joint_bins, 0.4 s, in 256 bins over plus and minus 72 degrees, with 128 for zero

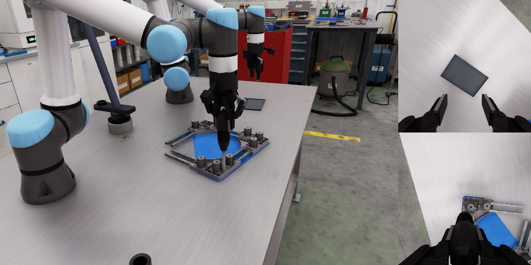R joints 14 7 108 115 90 114, 523 -165 942, 1 0 -100, -99 17 -1, 34. L joints -27 -11 130 119 90 14, 446 464 911, 1 0 -100, 64 -76 1, 60. Camera 791 -895 1283, -39 81 -43, 91 41 -4

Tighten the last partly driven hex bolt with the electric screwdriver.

128 128 128 128 128 128 73 128 128 128 128 128 128 180
